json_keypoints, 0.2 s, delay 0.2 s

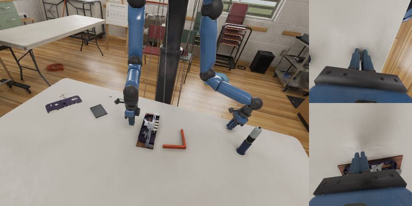R 506 -65 59, 0 0 -100, -99 -13 0, 5. L 267 529 17, 2 -25 -97, -100 -8 0, 12. Base. Camera 1062 191 724, -75 -18 -64, -30 95 8
{"right": {"points": [506.7, -65.4, 178.9, 518.6, -63.2, 58.9, 493.9, -66.4, 59.0]}, "left": {"points": [264.1, 558.7, 132.8, 250.6, 527.9, 16.5, 282.5, 530.5, 16.5]}, "base": [0.0, 0.0, 0.000]}

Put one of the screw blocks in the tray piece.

{"right": {"points": [511.0, -56.5, 182.5, 525.4, -55.7, 61.7, 485.5, -57.7, 63.6]}, "left": {"points": [264.6, 557.8, 146.5, 252.8, 527.2, 30.2, 281.1, 529.4, 30.2]}, "base": [0.0, 0.1, 0.000]}
